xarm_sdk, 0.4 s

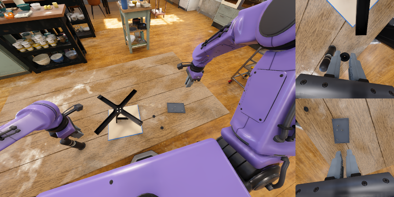R 461 -380 282, 1 0 -100, 98 -17 1, 13. L 337 276 253, 0 0 -100, -87 -49 0, 23. Base. Camera 119 -19 751, 54 -15 -83, -27 -96 0
right.set_servo_cartesian([461.3, -379.9, 281.6, 179.7, -0.2, 80.0])
right.set_gripper_position(115)
left.set_servo_cartesian([336.6, 276.1, 253.2, -180.0, 0.3, -60.6])
left.set_gripper_position(208)
base.move(0.0, 0.0, 0.0)

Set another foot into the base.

right.set_servo_cartesian([461.2, -380.0, 281.6, 179.7, -0.2, 80.0])
left.set_servo_cartesian([336.3, 241.6, 260.8, -180.1, 0.2, -80.4])
left.set_gripper_position(3)
